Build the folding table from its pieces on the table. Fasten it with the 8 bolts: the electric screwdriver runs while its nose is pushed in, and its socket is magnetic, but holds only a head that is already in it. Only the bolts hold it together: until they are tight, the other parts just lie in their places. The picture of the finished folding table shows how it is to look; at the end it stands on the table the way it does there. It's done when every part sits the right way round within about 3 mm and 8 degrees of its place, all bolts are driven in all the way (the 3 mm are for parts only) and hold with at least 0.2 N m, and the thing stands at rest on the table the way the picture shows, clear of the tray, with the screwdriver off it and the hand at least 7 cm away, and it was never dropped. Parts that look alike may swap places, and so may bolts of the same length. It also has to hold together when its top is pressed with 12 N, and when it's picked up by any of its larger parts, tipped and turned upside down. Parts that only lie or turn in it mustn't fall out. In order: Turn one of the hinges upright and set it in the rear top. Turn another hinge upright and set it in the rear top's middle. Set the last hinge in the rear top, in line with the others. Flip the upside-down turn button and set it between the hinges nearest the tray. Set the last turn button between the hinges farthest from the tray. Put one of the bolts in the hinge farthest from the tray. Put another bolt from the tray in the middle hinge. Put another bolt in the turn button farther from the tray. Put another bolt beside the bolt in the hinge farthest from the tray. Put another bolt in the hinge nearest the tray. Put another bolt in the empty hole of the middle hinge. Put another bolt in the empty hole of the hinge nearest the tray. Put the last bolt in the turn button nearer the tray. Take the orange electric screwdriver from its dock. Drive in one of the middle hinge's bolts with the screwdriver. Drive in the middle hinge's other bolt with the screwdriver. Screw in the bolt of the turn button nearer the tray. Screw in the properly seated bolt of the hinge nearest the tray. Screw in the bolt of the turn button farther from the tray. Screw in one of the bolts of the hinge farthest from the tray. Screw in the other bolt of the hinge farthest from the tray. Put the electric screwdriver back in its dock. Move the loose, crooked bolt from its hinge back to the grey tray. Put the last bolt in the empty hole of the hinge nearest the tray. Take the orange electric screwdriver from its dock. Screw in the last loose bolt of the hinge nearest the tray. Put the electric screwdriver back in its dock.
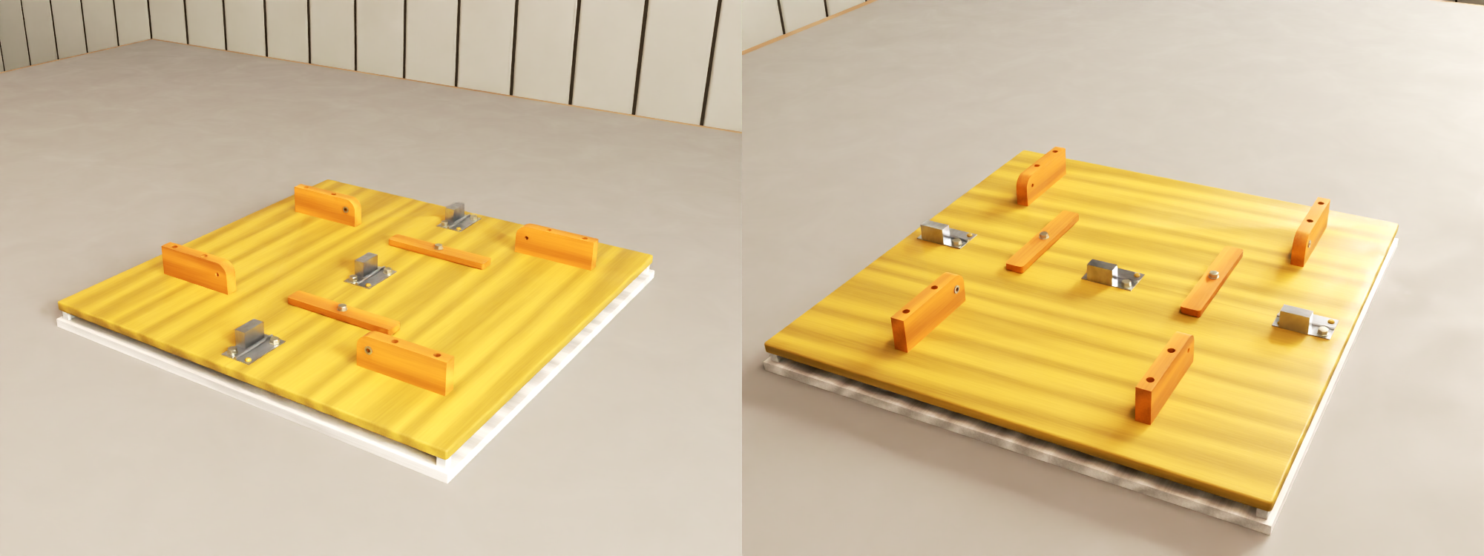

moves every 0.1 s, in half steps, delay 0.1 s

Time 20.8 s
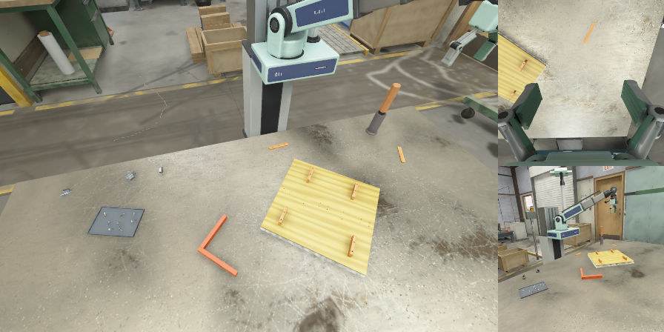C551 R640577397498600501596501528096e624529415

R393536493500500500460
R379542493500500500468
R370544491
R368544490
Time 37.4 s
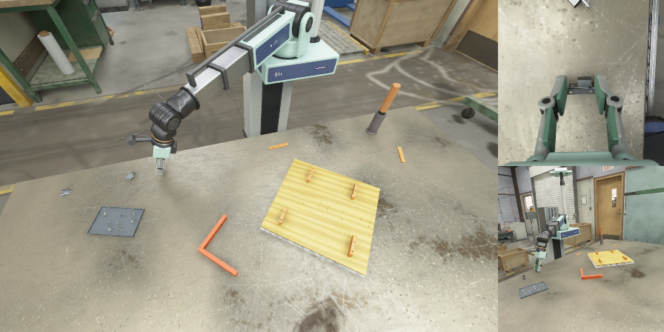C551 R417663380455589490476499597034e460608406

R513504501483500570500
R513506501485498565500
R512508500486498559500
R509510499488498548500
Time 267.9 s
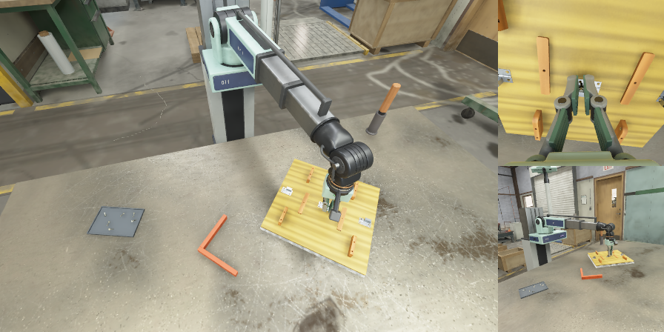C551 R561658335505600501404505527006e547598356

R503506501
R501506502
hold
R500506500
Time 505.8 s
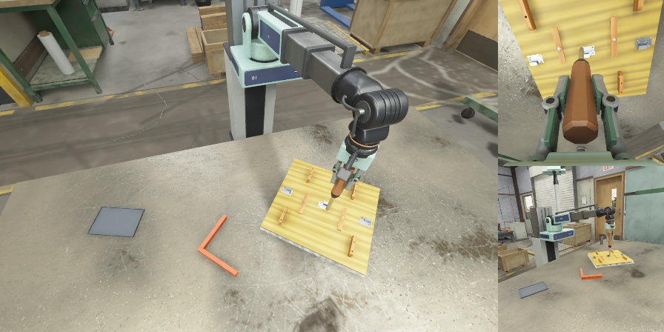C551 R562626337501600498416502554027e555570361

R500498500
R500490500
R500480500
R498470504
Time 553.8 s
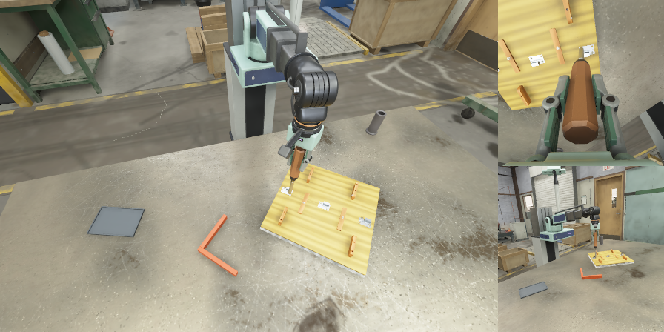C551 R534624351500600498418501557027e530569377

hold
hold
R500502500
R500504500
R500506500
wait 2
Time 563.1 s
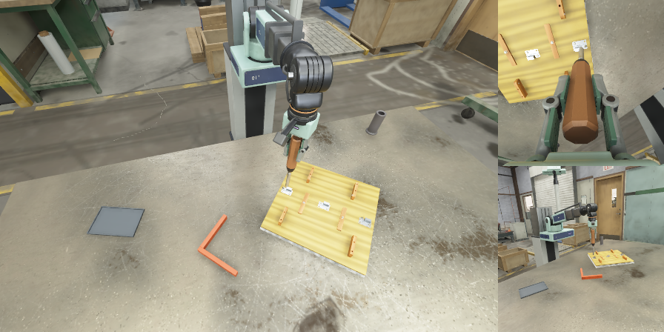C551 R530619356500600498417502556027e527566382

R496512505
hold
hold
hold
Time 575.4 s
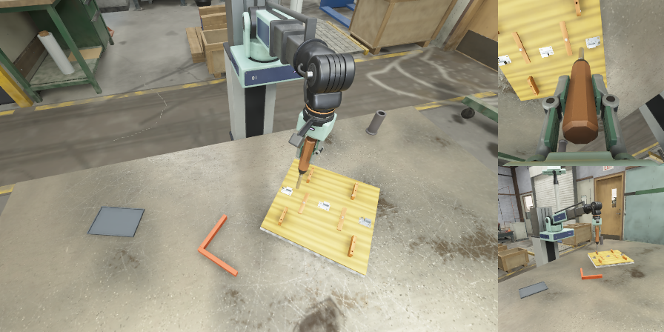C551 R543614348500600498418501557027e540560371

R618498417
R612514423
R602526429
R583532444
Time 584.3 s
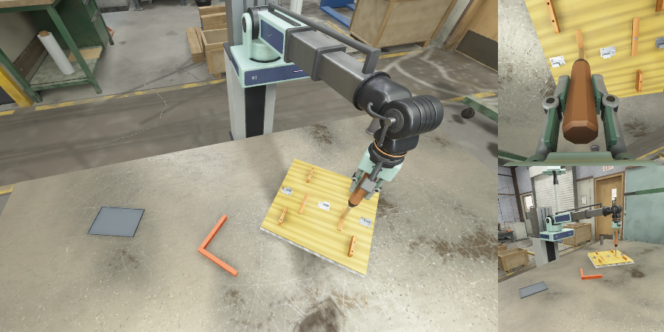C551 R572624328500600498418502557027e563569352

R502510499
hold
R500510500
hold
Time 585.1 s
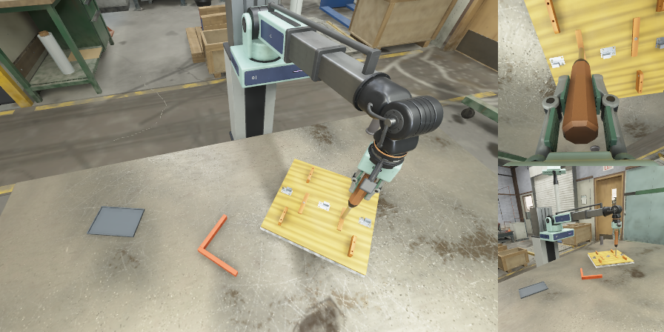C551 R572624328500600498418502557027e563569352

hold
hold
hold
R501510497
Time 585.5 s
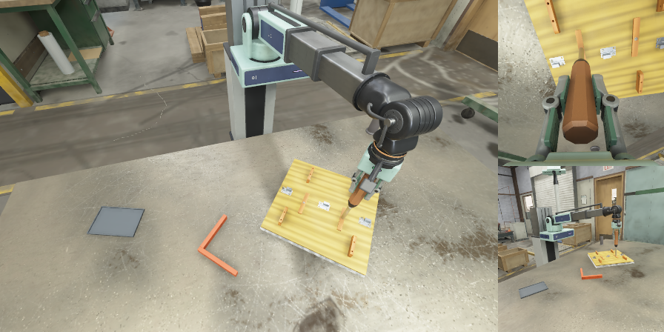C551 R572624328500600497418502557027e563569352

hold
hold
R500512500
hold
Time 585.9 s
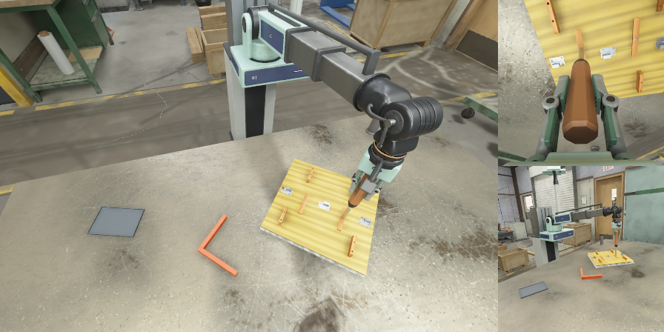C551 R572624328500600498418501557027e563569352

hold
hold
hold
hold
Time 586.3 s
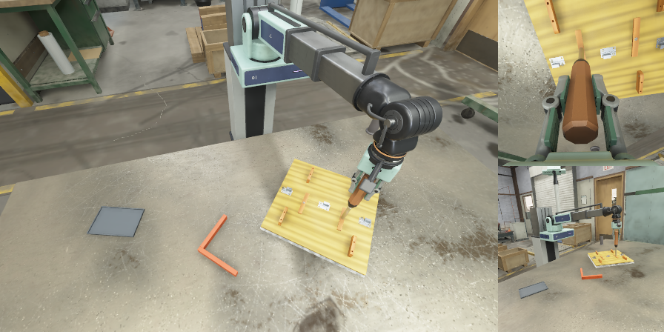C551 R572625328500600497418502557027e563569352

hold
hold
R501512497
hold
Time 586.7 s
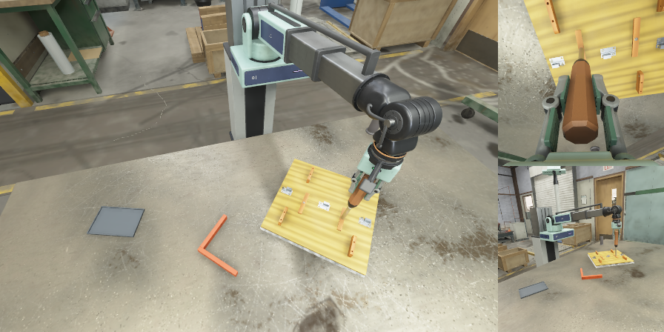C551 R572625328500600497418502557027e563569352

hold
hold
hold
hold
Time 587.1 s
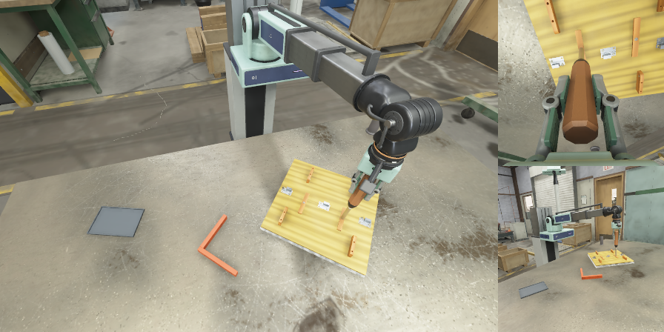C551 R572625328500600498418501557027e563570352

hold
R500512500
hold
hold
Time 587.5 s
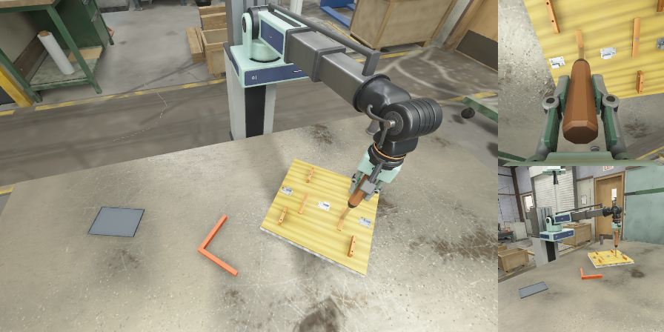C551 R572625328500600498418501557027e563570352

hold
hold
hold
R501512497
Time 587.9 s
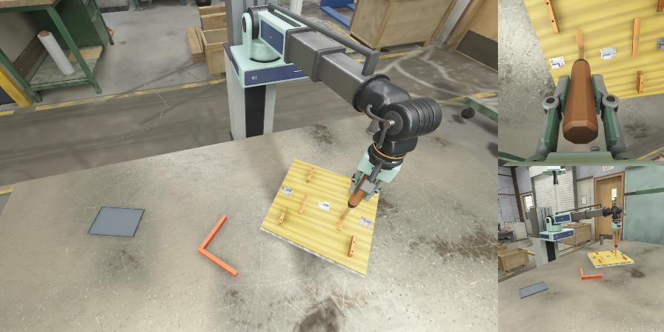C551 R572625328500600498417502556027e563570352

hold
hold
hold
hold
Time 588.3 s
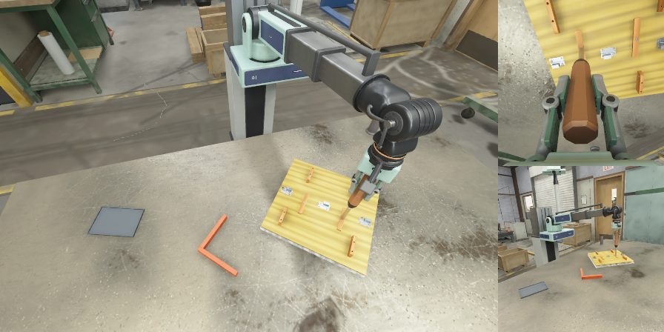C551 R572625328500600498418501557027e564570352

hold
hold
hold
hold
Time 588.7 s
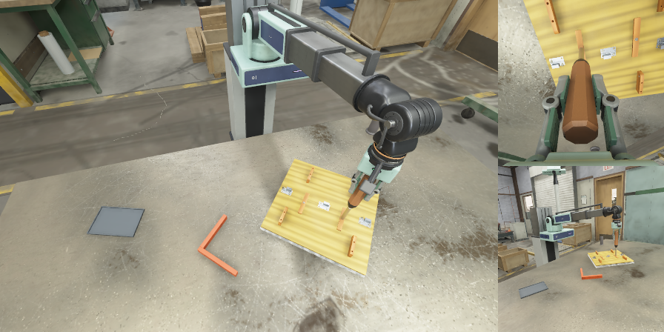C551 R572625328500600498418501557027e564570352

hold
hold
hold
hold
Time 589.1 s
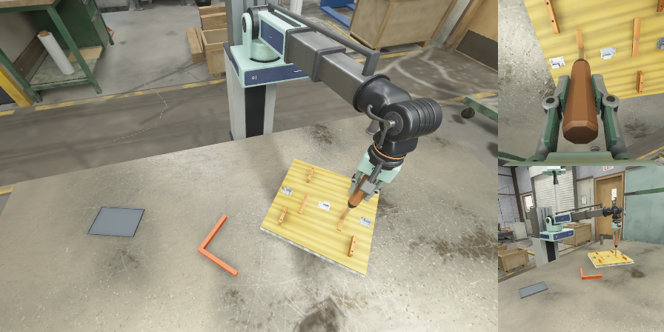C551 R572625328500600498418501557027e564570352

hold
hold
hold
hold
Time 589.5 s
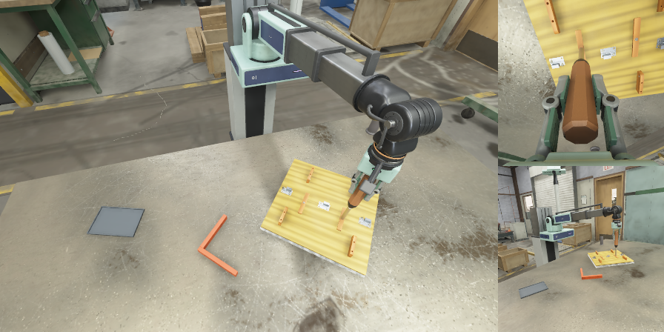C551 R572625328500600498418501557027e564570352

R500510500499498498500
R500506500499494498500
R500504500
R502502499500494500500
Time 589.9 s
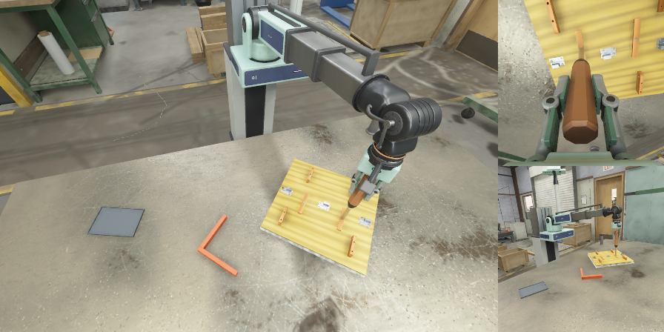C551 R572625328500600498417502555027e563570352

R502502499
hold
R502502499
R500498500
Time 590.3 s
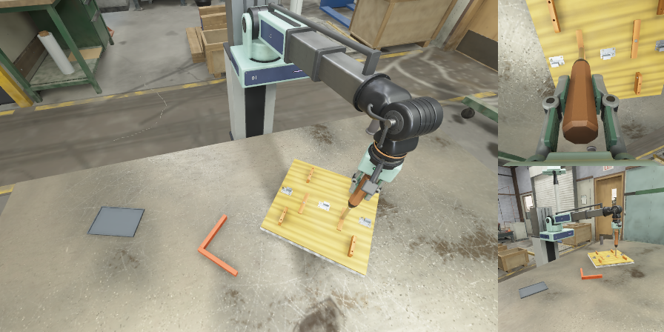C551 R572624328500600498416501554027e563569352

R500492500
R500482500
R504472500
R509460499
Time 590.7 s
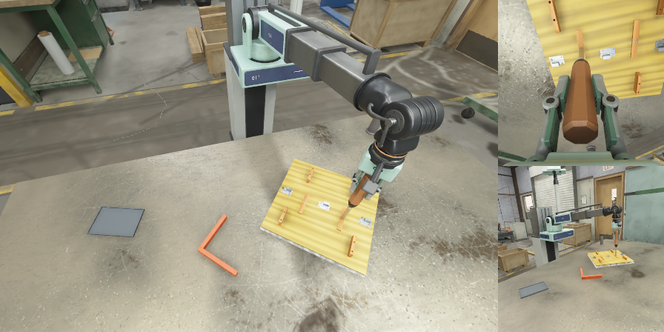C551 R572623328500600498416501554027e563567352

R522464500500502500500
R540478500500504500500
R556492502
R568506502500504500500
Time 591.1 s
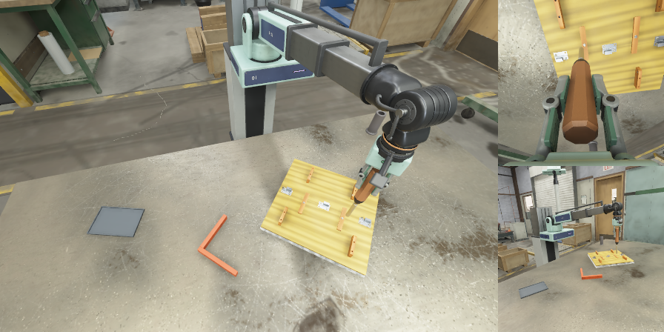C551 R576618328500600498416502555027e568564352

R563516502500504500500
R550520501
R532516501
R517510501
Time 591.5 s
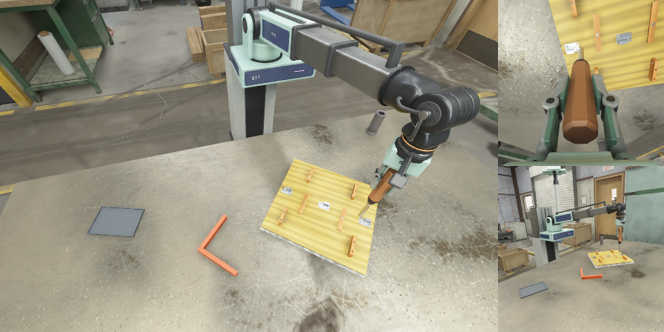C551 R585621328500600498417501556027e576566352

R506506501
hold
R500500500
hold
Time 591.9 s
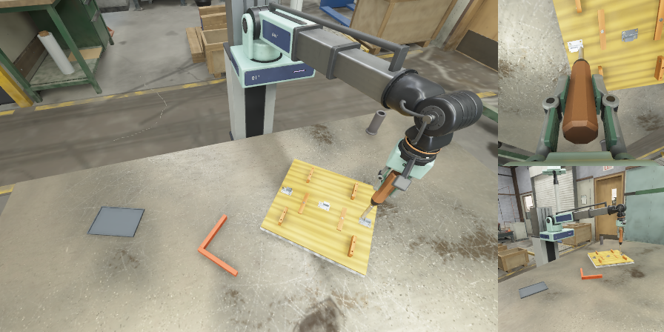C551 R587622328500600498417502556027e576567352

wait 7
R500498500500502500500
hold
hold
hold
hold
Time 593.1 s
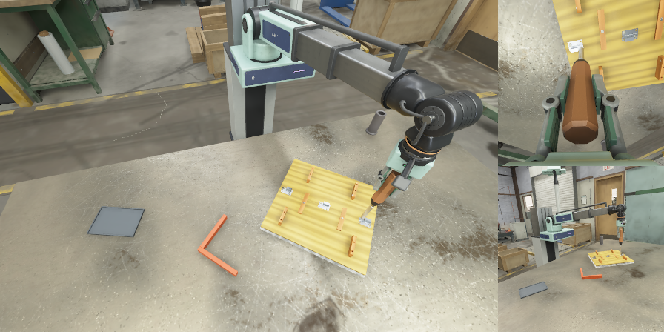C551 R587622328500600498418502557027e577567352

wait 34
R500500500
R502502499500498500500
R502504499
R500508500
R498508501
R495508503
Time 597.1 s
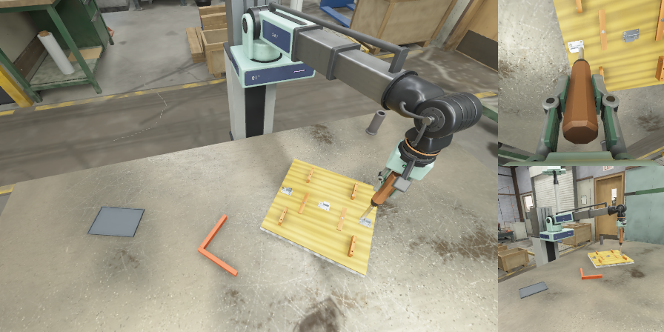C551 R587623328500600498417502556027e577568352

hold
R499504503
hold
R506504501
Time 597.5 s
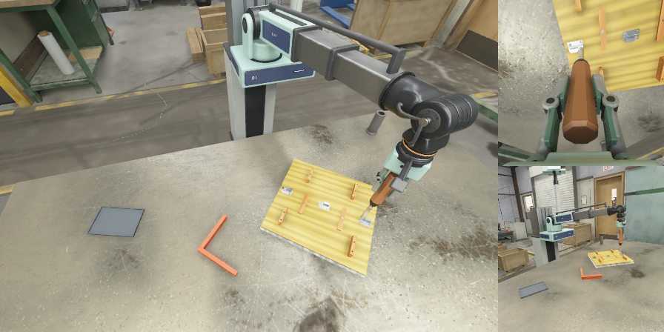C551 R587624328501600498417502556027e576568352

hold
R506504498
R505504497
R504504495
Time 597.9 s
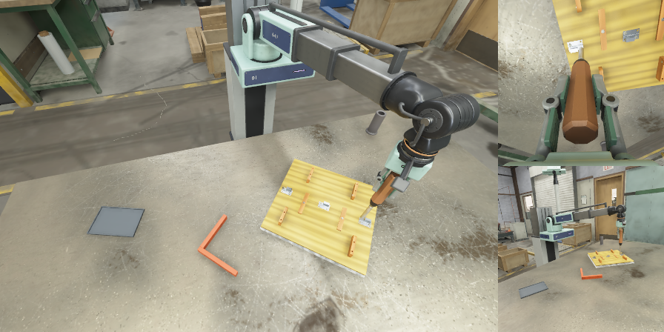C551 R587624328500600498417501556027e577568352

hold
R500502496
R498500497
hold
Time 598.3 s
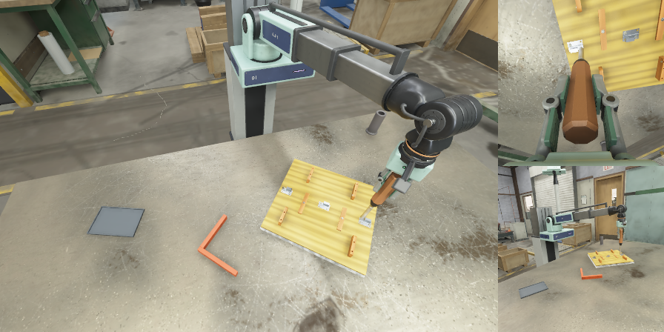C551 R587624328500600498417501556027e577568351

R499500498
hold
hold
R499504498
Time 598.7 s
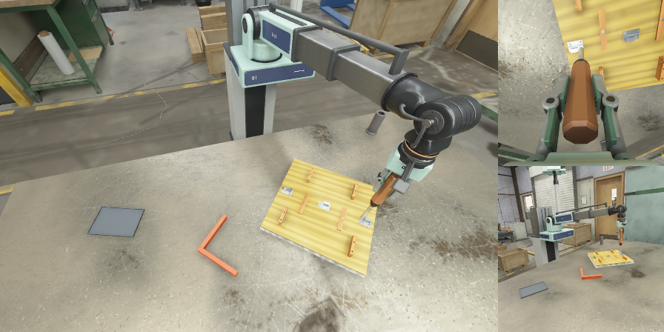C551 R587624328500600499417501556027e577568351

R499506498
R499508498
hold
hold
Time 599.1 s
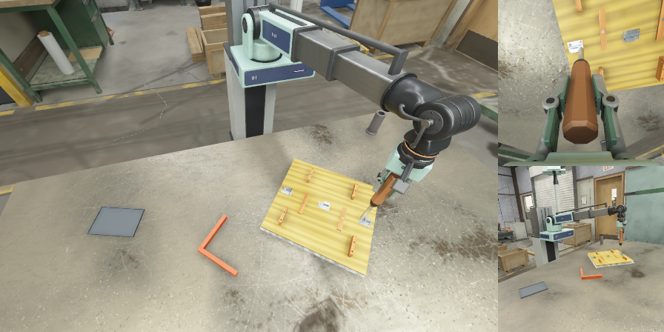C551 R587624328500600499417501556027e577569351

hold
hold
hold
hold
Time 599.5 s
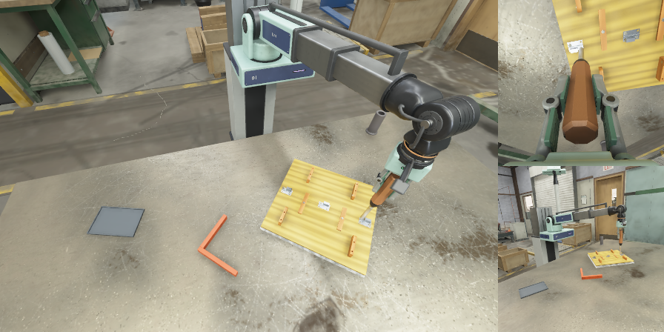C551 R587624328500600499417501556027e577569351

hold
R500508500
R500510500
hold
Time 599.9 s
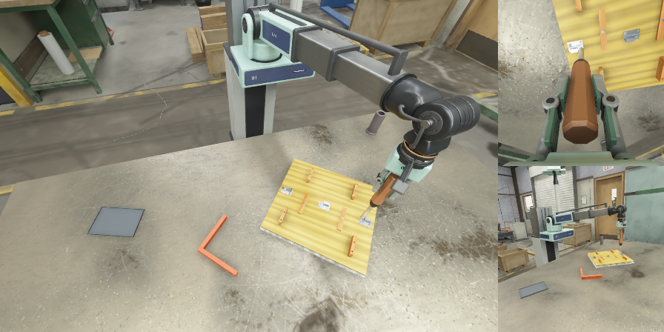C551 R587624328500600498417501556027e577569351

R499510498
hold
R498510497
R500510496
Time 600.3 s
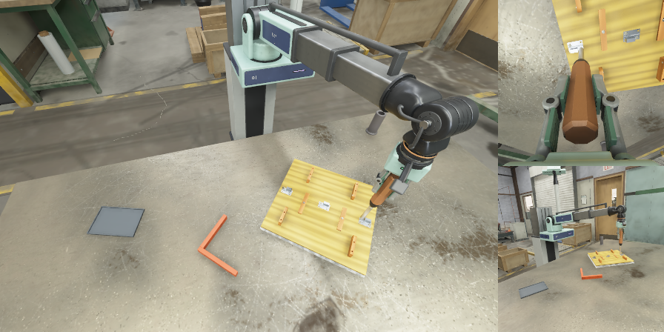C551 R587624328501600498417501556027e576569351

hold
R502510496
R503512498
R502512499
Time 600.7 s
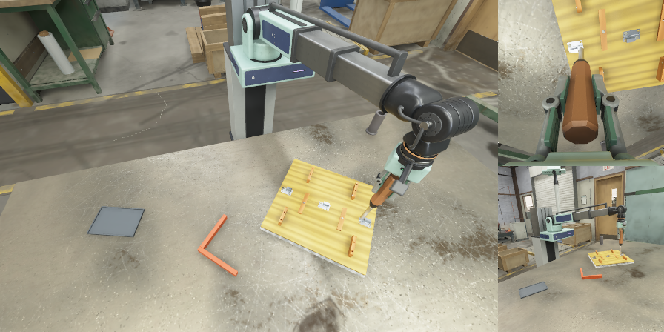C551 R587625328500600499417501556027e577569351

hold
hold
R499512498
hold
hold
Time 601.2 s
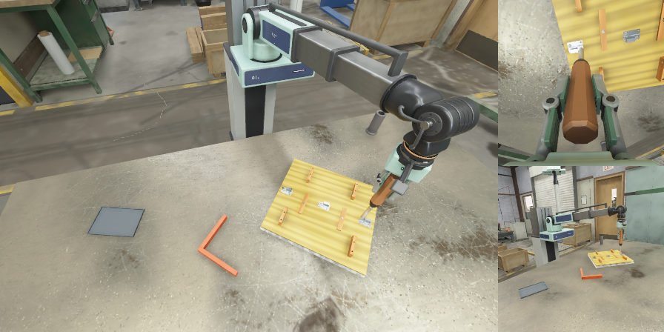C551 R587625328500600499417501556027e577569351

hold
hold
hold
hold
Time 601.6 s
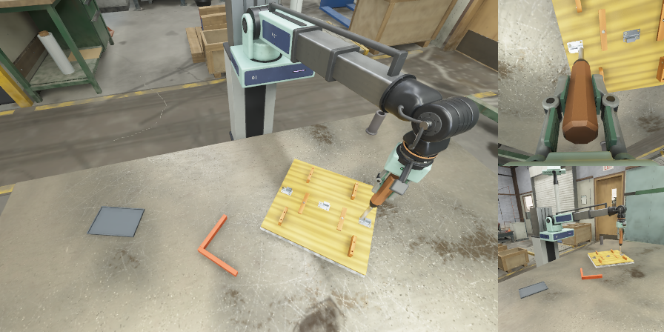C551 R587625328500600498417501556027e577569351

hold
hold
hold
hold
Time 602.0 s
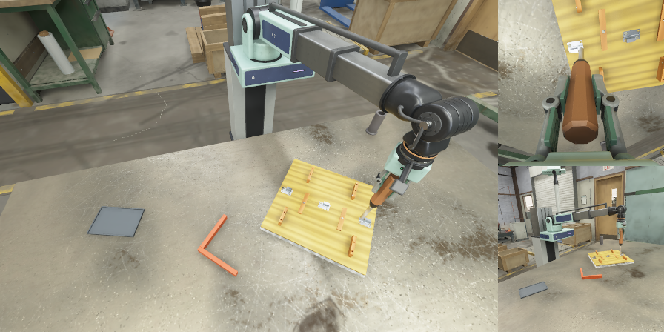C551 R587625328500600498417501556027e577569351

hold
hold
hold
hold
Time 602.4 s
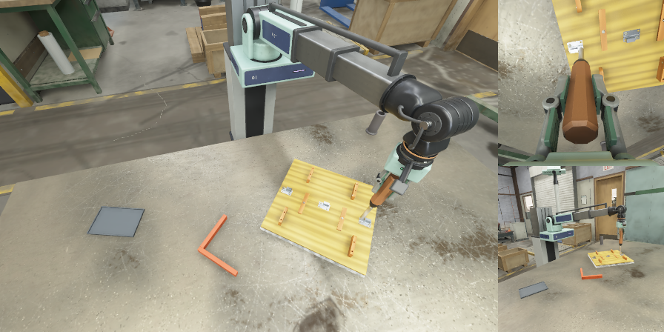C551 R587625328500600498417501556027e577569351

hold
hold
hold
hold
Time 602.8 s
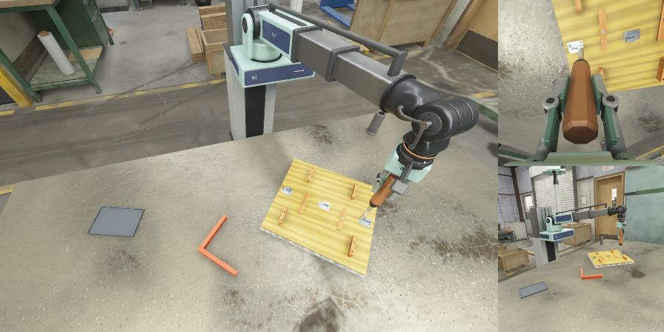C551 R587625328500600498417501556027e577569351

hold
R501514497
hold
R501512497
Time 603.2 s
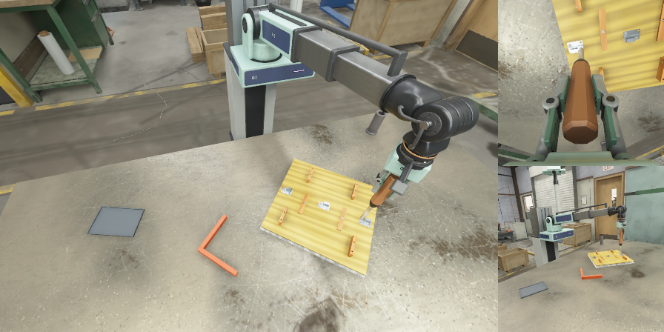C551 R587625328500600499417501556027e577569351

hold
hold
hold
hold
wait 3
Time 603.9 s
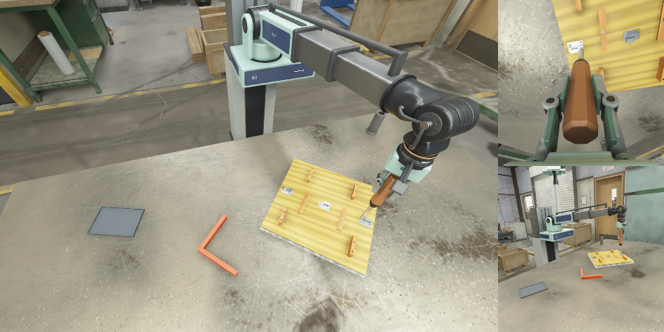C551 R587625328500600499417501556027e577569351

hold
hold
hold
hold
hold
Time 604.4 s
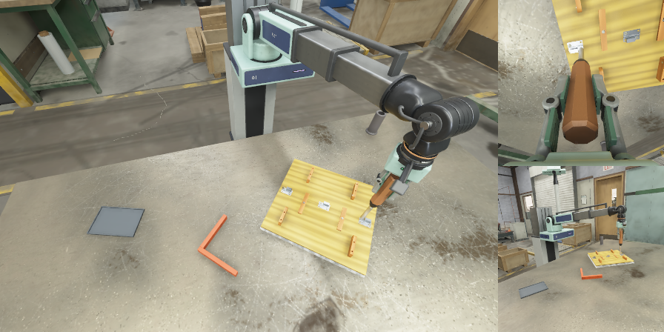C551 R587625328500600499417501556027e577569351

hold
hold
hold
R499508498
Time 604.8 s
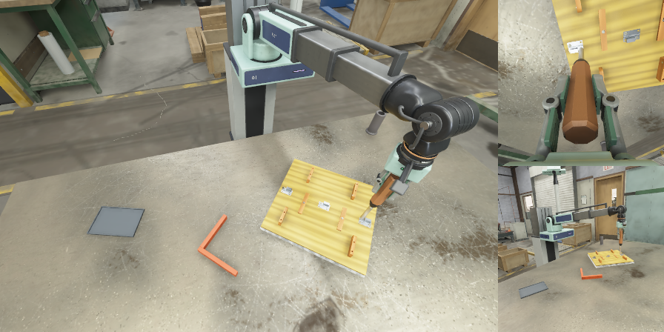C551 R587625328500600499417501556027e577569351

R499504498
R498502501
R498504504
R500506504
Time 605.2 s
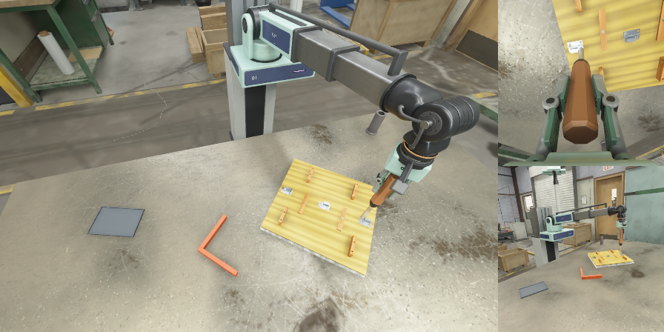C551 R587624328501600498417502556027e576569351

R502506503
R506506501
R506506498
R505506497
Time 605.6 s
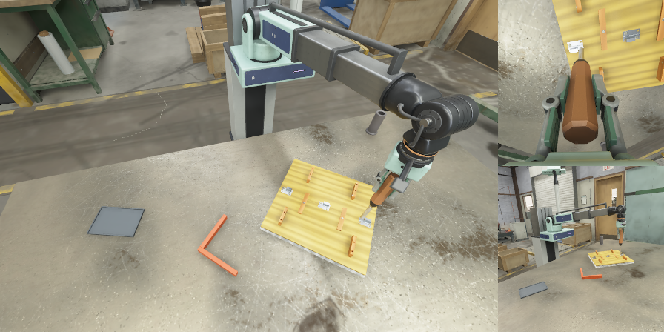C551 R587624328500600498417501556027e577569352

R504506495
R503506493
R502506492
R500506493
